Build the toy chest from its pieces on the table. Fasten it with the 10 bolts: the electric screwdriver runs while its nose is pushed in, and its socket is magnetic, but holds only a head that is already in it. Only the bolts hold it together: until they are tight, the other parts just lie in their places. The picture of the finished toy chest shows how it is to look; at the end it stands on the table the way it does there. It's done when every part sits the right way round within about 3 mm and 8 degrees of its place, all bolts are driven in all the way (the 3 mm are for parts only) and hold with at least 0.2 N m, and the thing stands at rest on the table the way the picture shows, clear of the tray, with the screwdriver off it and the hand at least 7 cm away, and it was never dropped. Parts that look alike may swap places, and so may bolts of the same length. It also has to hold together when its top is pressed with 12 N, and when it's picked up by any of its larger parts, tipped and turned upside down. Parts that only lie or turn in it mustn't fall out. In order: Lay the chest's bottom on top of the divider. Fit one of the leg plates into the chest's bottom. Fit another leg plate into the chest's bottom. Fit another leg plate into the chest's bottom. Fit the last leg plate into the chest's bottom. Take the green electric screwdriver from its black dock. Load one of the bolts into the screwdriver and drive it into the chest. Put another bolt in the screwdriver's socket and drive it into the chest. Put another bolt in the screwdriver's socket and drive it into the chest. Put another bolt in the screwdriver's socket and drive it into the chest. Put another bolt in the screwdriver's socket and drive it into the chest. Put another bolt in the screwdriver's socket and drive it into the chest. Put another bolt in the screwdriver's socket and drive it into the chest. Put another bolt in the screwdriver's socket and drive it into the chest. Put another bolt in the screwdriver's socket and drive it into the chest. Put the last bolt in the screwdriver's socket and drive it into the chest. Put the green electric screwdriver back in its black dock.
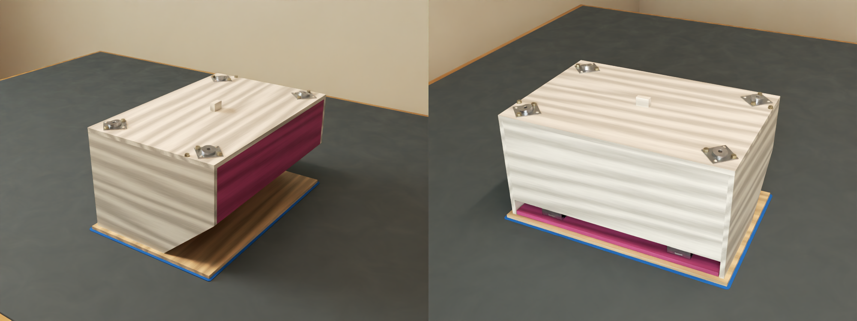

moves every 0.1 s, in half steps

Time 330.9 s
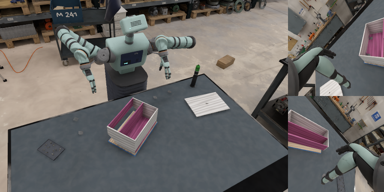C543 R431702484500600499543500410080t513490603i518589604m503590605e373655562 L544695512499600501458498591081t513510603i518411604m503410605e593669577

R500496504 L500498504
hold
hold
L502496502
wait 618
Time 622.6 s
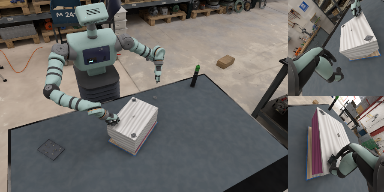C543 R466743443500600499597500526005t515526591i515551591m506537553e376697463 L534719521500600501491499600012t514478591i515443592m505464562e539721602

hold
R496500502
R496502500
R498502500500498500500
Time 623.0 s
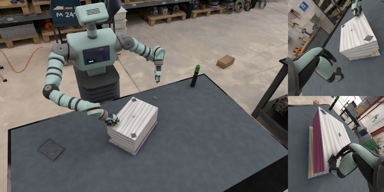C543 R465744443500600500597500526005t515526591i515551591m506537553e376697463 L534719521500600501491499600012t514478591i515443592m505464562e539721602

R498500502
R498500502500498500500
R498500504500496500500
R496498504
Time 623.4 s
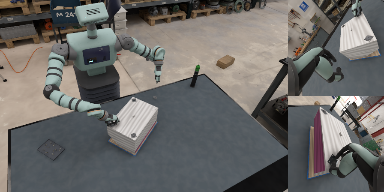C543 R465745444500600500596500528005t515526591i515551591m506537553e376698463 L534719521500600501491499600012t514478591i515443592m505464562e539720602

R494498502
R496498500
R498498498500504500500
R498498498500506498500
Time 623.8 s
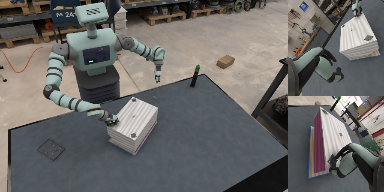C543 R465745443500600500596500528005t515527591i515551591m506537553e376698463 L534719521500600501491499600012t514478591i515443592m505464562e539721602

R498498500500506498500
R500498500500506500500
R500496502
R500496504500502500500t500506497i501496498
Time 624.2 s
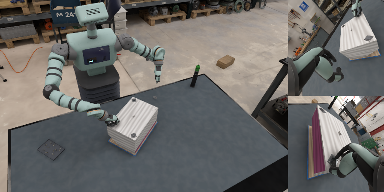C543 R465745443500600500597500524004t515527590i515551591m506537553e376698463 L534719521500600501491499600012t514478591i515443592m505464562e539721602

R498498504i501496499
R496498504500498500500
R494498504500494500500
R494498502500494500500t500505498
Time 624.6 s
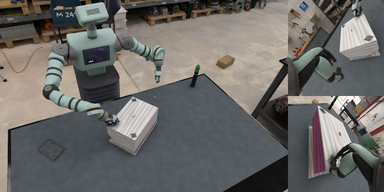C543 R465745443500600500597500525004t515527590i515551591m506537553e375698463 L534719521500600501491498600012t514478591i515443592m505464562e539721602

R496498500500496500500
R496498500500496500500
R498500500t500504499i500497499
hold
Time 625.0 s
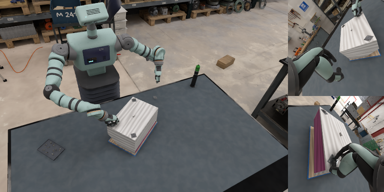C543 R465745443500600500596500528004t514527590i515551591m506537553e376698463 L534719521500600501491499600012t514478591i515443592m505464562e539721602

R498498502498502500500t500503499i500498499m500500501
Rt500501500i500499500
R498496502500502500500t500499500i500501500
R498494502t500498500i500502500
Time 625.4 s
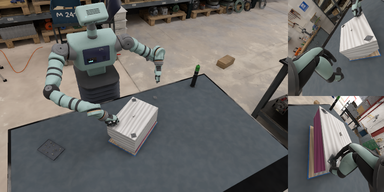C543 R465745443500600500596500527004t514528591i515551591m506537554e376698463 L534719521500600501491498600012t514478591i515443592m505464562e539721602

R498492502t501500500i501500500
R498490500t500497500i500503500m500499502
R498488500t500496500i499504500m500499504
R498490502m500500505
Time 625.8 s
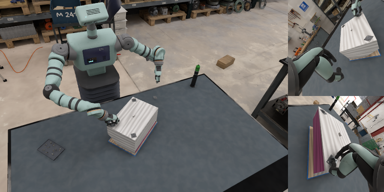C543 R465744443500600500596500527007t514525591i515554591m506537556e376697463 L534719521500600501491499600012t514478591i515443592m505464562e539721602

Rm500500505
Rm500500504
hold
Rm500500502
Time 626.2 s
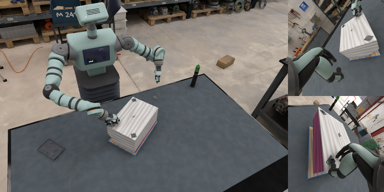C543 R465744443500600500596500527011t514523591i514556591m506536561e376697463 L534719521500600501491499600012t514478591i515443592m505464562e539721602

hold
R496494500
R498490498
R500486494i500501500
R500480490
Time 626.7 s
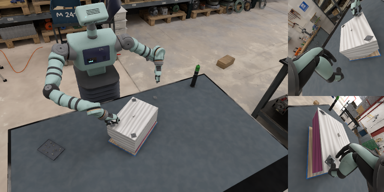C543 R465742442500600500596500527011t514523591i514556591m506537562e376696463 L534719521500600501491499600012t514478591i515443592m505464562e539721602

R500478490
R500482492
R500488496
hold
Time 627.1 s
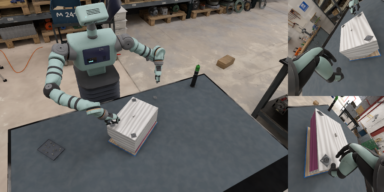C543 R466739440500600500596500527011t514523591i514557591m506537562e377695462 L534719521500600501491499600012t514478591i515443592m505464562e539721602

hold
hold
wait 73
R494494500
R488490498500504500500
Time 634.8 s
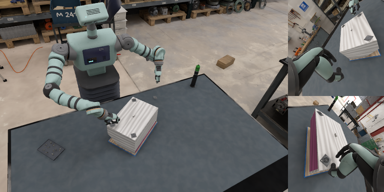C543 R465739440500600500597500526011t514523591i514557591m506537562e377694462 L534719521499600501491499600012t514478591i515443592m505464562e539721602

R474486493500508500500
R458480487500514498500e458484495
R442476481500520498500
R423472474500526500500
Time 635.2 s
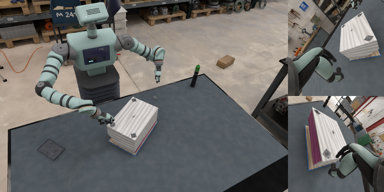C543 R457735437501600499599500516011t514523591i514557591m506537562e367691461 L534719521499600501491499600012t514478591i515443592m505464562e539720602

R411472466500530500500
R403474462502530500500
R401478462502530500500
R403480462500532500500
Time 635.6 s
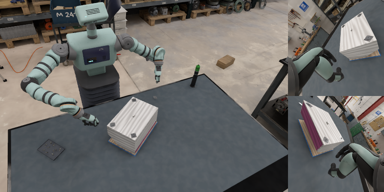C543 R434730428501600499599499490011t514523591i514557591m506537562e349687464 L534719521499600501491499600012t514478591i515443592m505464562e539721602

R405478464500532500500
R403478464500532502500
R403478464500532502500
R403478462500532500500
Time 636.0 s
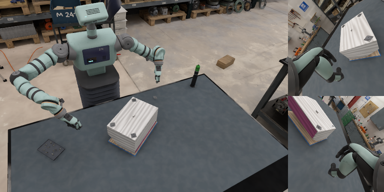C543 R413725419500600499594499465011t514523591i514557591m506537562e333681470 L534719521500600501491499600012t514478591i515443592m505464562e539721602

R403476460502532500500
R403474462500532500500e459466527
R403476464500532502500
R405478464500532502500
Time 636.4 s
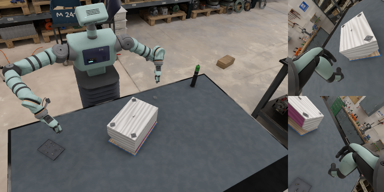C543 R394721412500600499584499446011t514523591i514557591m506537562e323674476 L534719521500600502491498600012t514478591i515443592m505464562e540721601

R413480468500528500500
R425484476500524500500
R444486481500518502500
R464488489500512502500
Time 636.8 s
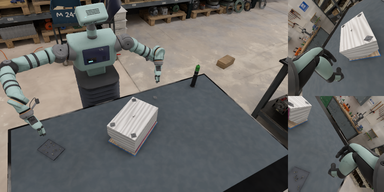C543 R377718405500600500572500431011t514523591i514557591m506537562e318671481 L534719521500600501491499600012t514478591i515443592m505464562e540721601

R480492494498508500500
R492496500
R498496502
hold
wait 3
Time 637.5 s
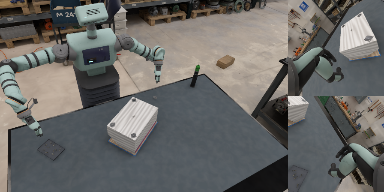C543 R375717404500600499570499429011t514523591i514557591m506537562e317670482 L534719521500600502491498600012t514478591i515443592m505464562e540721601

B500492500
B500477500
B501465500
R482506494502500498500 B501462500
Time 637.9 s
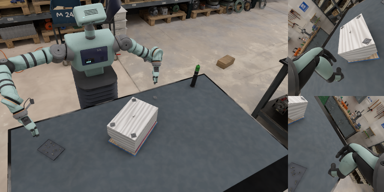C543 R369716401499600498570499429011t514523591i514557591m506537562e310670478 L528720518499600501491499600012t514478591i515443592m505464562e532720597

B501469500
B500483500
hold
hold
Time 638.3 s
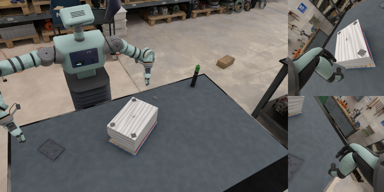C543 R358718396501600500570499429011t514523591i514557591m506537562e302670474 L517719512500600502491498600012t514478591i515443592m505464562e524721594

hold
hold
hold
hold
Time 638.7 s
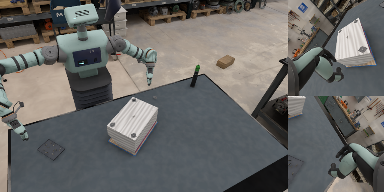C543 R360717397500600499570500429011t514523591i514557591m506537562e302670474 L519720513499600501491498600012t514478591i515443592m505464562e524721594

hold
hold
hold
hold
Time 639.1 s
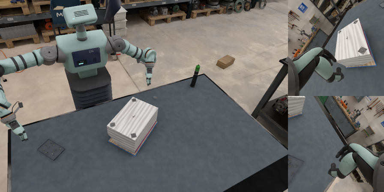C543 R359717397500600499570499429011t514523591i514557591m506537562e302670474 L518719513500600502491498600012t514478591i515443592m505464562e524721594

hold
Lt500502503i499496505
Lt501511511i498487512
Lt501521514i498475513
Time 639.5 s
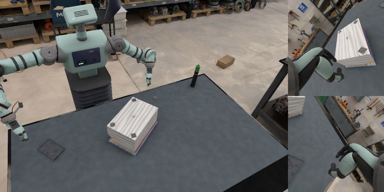C543 R359717397500600499570499429011t514523591i514557591m506537562e302670474 L518719513500600502491498600017t514481595i513439597m505464562e524721594

Lt501528509i500475507
Lt499522503i500481500
Lt498512499i501491498
Lt498506499i500496499
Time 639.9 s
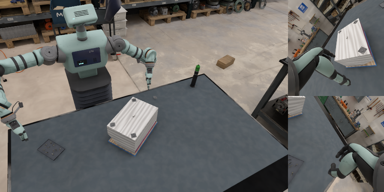C543 R360717397500600499570499429011t514523591i514557591m506537562e302670474 L519719513500600501491498600057t514508604i513412604m505464562e524721594

hold
hold
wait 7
L502500502500498500500t500499500i500501500
L506506500500494500500
